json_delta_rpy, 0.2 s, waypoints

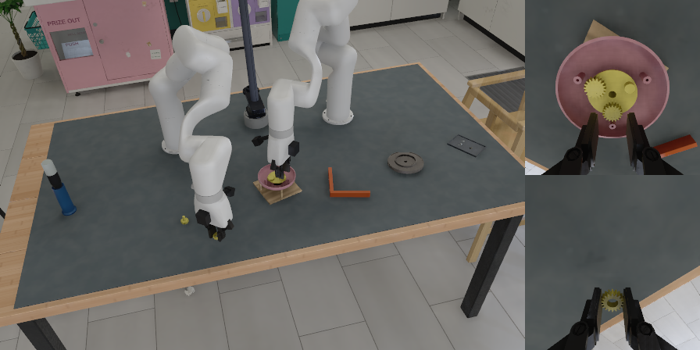R 620 -248 72, 0 1 -100, 64 77 1, 23. L 426 4 95, 1 0 -100, -71 70 0, 31. Camera 1552 -257 1082, -74 13 -66, 22 97 -6

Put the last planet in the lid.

{"right": {"position": {"x": -27.9, "y": 27.1, "z": 17.0}, "rotation": {"roll": 0.2, "pitch": 1.6, "yaw": 2.5}, "grip": 0.01}, "left": {"position": {"x": 0.0, "y": 14.3, "z": 24.0}, "rotation": {"roll": 0.2, "pitch": 0.5, "yaw": 0.5}, "grip": 0.80}}
